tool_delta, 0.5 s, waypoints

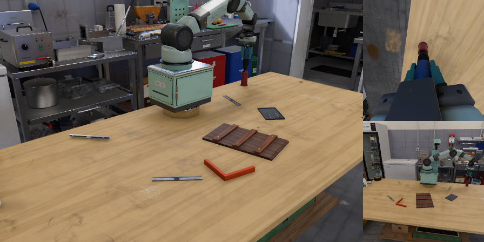R 399 462 2076, -1 100 -1, 92 0 -39, 35. Camera 647, 0 40 92, 100 0 0

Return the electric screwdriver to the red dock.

R501500520500500500491
